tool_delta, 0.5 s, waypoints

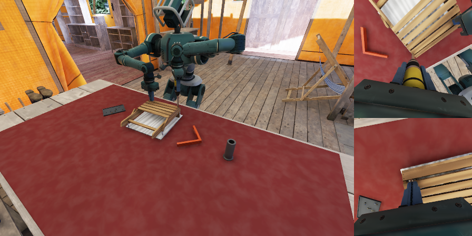R -184 506 955, 0 100 0, 88 0 -48, 2. L -6 389 864, 0 100 -1, -18 1 98, 34. Base. Camera 598, -1 57 82, 100 2 0

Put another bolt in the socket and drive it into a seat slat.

R501499505500501500501 L499499508500499500466
